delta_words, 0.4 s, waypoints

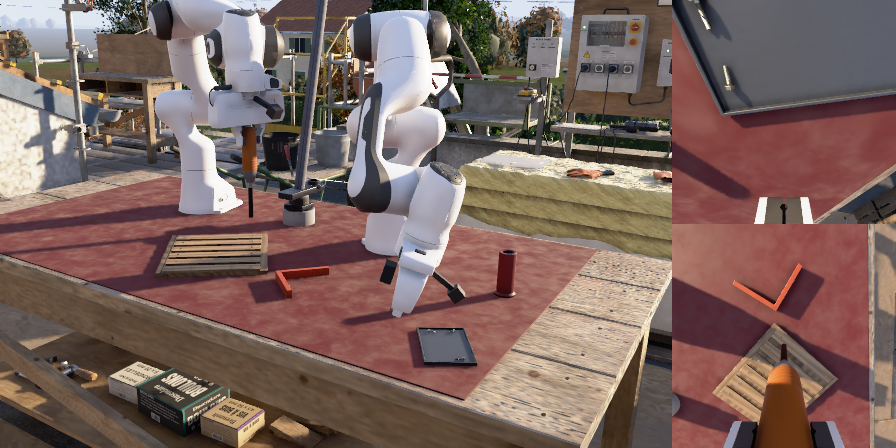R -199 248 1548, 4 100 -4, -67 0 -74, 34. L 124 515 1197, -28 96 4, -17 -1 -99, 2. Camera 1341, 0 28 96, 100 -1 0

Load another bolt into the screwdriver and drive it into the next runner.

R right 2 up 7 near 14 cw 1 close 10 L left 65 up 13 away 70 tipaway 4 cw 7 tipleft 14 close 2
